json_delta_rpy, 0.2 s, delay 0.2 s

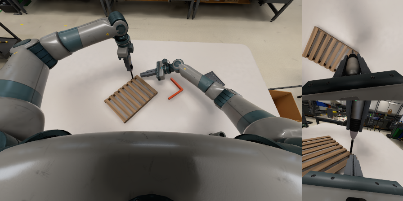R 614 77 64, 2 92 -40, 100 -2 1, 2. L 604 152 160, 1 0 -100, 100 -3 1, 36. Base. Camera 116 2 708, 42 1 -91, 2 -100 0

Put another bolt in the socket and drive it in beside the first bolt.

{"right": {"position": {"x": 0.6, "y": 1.0, "z": -3.3}, "rotation": {"roll": 0.3, "pitch": 0.1, "yaw": -0.1}, "grip": 0.03}, "left": {"grip": 0.00}}
